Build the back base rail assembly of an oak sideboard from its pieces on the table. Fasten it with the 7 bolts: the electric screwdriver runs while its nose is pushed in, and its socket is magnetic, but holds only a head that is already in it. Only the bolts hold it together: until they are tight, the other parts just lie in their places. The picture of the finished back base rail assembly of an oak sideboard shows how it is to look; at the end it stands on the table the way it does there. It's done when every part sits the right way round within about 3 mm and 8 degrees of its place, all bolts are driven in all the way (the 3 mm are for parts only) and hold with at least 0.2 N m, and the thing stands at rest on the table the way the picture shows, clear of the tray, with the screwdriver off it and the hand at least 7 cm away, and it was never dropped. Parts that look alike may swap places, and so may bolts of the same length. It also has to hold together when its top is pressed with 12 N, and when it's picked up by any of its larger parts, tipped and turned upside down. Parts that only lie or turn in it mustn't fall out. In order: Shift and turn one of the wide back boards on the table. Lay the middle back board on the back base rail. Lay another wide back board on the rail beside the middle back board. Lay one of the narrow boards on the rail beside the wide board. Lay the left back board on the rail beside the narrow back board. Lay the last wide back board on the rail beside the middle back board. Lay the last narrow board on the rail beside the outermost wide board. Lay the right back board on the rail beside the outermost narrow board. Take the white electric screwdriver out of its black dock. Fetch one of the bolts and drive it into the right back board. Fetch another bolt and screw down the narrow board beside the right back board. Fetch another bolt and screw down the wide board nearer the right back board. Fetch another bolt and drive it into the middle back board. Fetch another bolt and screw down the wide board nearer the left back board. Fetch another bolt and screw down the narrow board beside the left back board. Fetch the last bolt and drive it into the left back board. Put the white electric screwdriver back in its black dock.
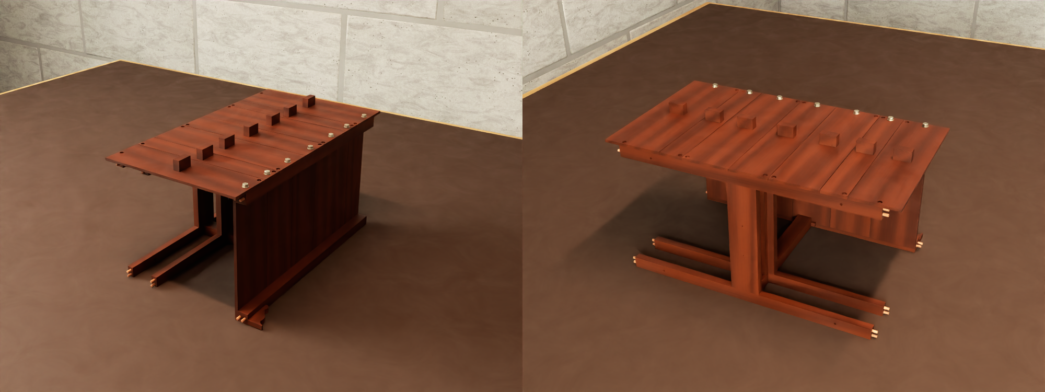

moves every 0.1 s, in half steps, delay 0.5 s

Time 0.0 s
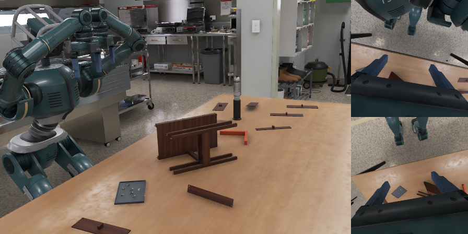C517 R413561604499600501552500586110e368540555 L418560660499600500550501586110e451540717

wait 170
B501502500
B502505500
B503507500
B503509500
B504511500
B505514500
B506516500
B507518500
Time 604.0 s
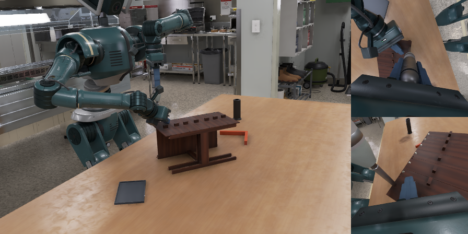C517 R490610589544556571585499448000e393564539 L479574595499600499473501596034e510515663

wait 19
R500506500 L500506500
L500502500
L500498500
L500496500
L498494501
L499490503
R500508500 L500482500
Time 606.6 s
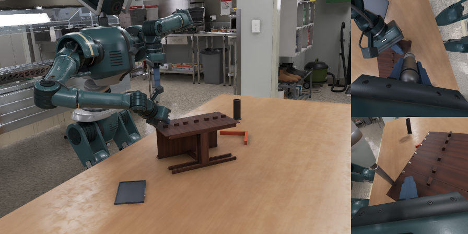C517 R490610589544555571585499448000e393564539 L479574595499600499473501596034e510515663

R500504500 L500472500
R500494500 L500472500
R499478498 L500466500
R497452495 L499454498
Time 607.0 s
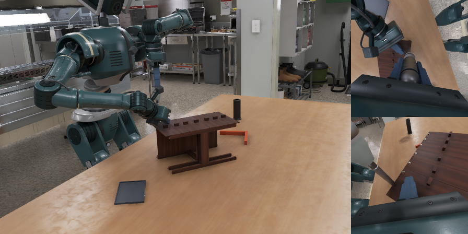C517 R490610589544555571585499448000e393564539 L479573595500600499473501596034e510515663

R488432489 L497452499
R479424476 L498466501
R472420465 L500480500
R469418460
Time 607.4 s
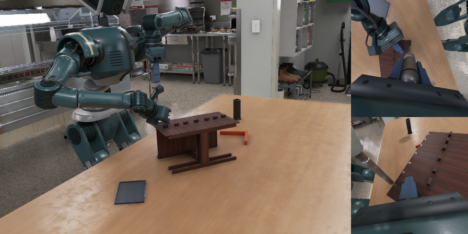C517 R490609589543556571585500448000e393564539 L479568595499600499473501596034e510513664

R466424463
R465438461
R468460466
R481486479
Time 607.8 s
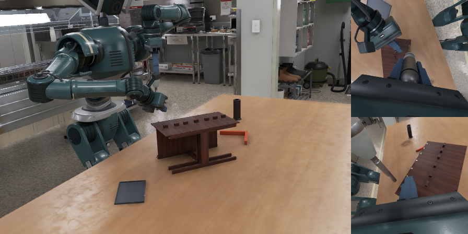C517 R487594585544556571585499448000e389558538 L478559595499600499473501596034e508509664

R493506490
R501512497
R500508500
R500504500
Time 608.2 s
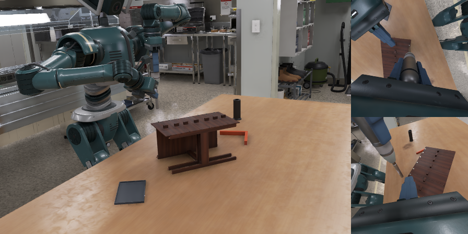C517 R480580578544556570585499448000e381551538 L478559595499600499473501596034e508509664

hold
hold
hold
hold
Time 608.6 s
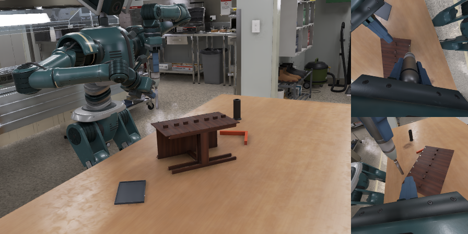C517 R478579574543556571585499448000e379550539 L479559595499600499473501596034e508509664

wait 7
L507498507
L518498517
L534500537
L549502556
L562504572
L566504579e547500582
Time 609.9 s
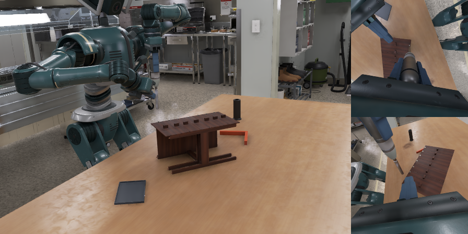C517 R478580574543556571585499448000e379551539 L478559595499600499473501596034e508509664

Re500494500 L566506579
L567508576
L570512576
L569512579
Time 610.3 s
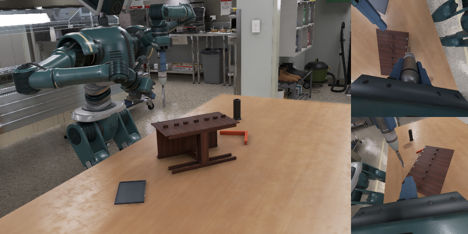C517 R478580574543556571585499448000e379551539 L487560604499600499473501596034e514509672

L571506582
L570502584
L570502584
L569504579
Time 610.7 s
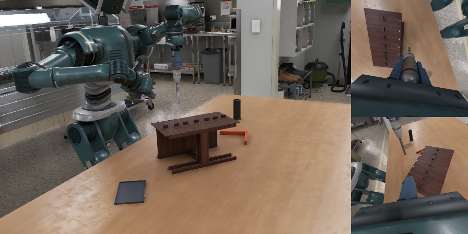C517 R478580574543556571585499448000e379550539 L501562621499600499473501596034e524510691

L568506575
L570506574e492518572
L570506574
L570506576
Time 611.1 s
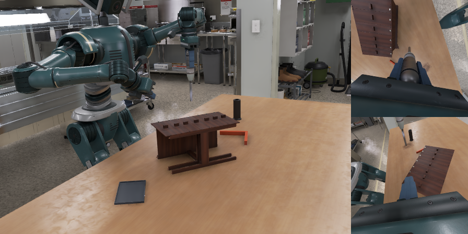C517 R478580574543556571585499448000e379550539 L516564640499600499473501596034e529515711

L568508577
L566508579
L569508579e482516553
L572510580
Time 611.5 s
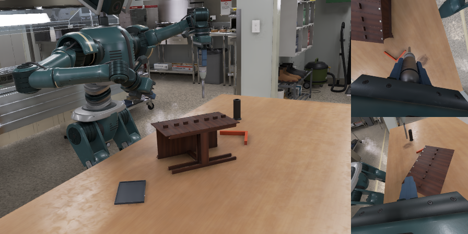C517 R478580574543556571585499448000e379550539 L531566656499600499473501596034e529520728

L576512582
L575514580
L572516580
L571516578502500499500
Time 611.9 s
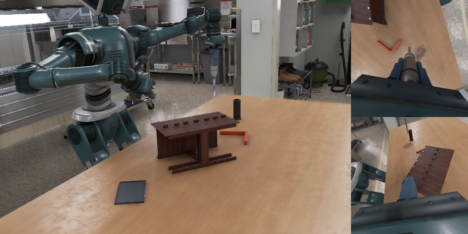C517 R478580574543556571585499448000e379550539 L546568673499600499473501596034e526525742

L568518577
L566520574e494504509
Re500496500 L550524558
L533524536
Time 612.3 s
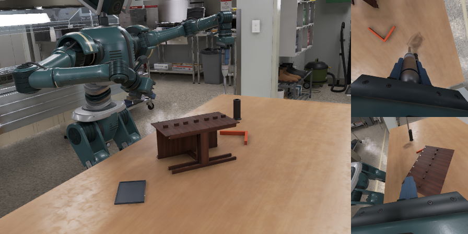C517 R478580574543556571585499448000e379550539 L562571691499600499473500596034e522529751

L517518518
L504510507
hold
L500498500
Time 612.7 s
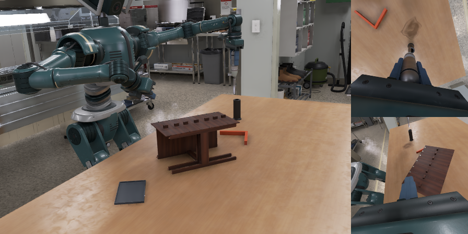C517 R478580574543556571585499448000e379551539 L574575706498600500473500596034e520532755

hold
hold
hold
hold
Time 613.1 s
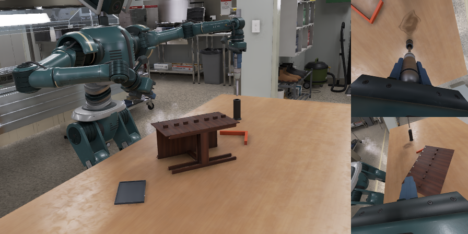C517 R478580574543556571585499448000e379550539 L579580712499600500473500596034e520532755

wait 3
L499498498
L499504498
L499514498
L500530500
L501542502
L500550500
L498556501
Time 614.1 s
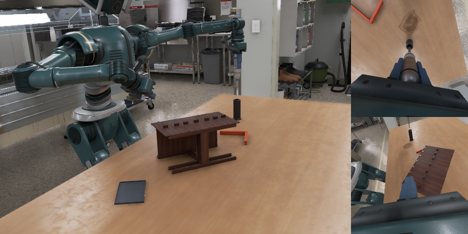C517 R478580574543556571585499448000e379550539 L579580712499600500473500596034e520532755

L498554501
L500554500
L500548500
L499542498
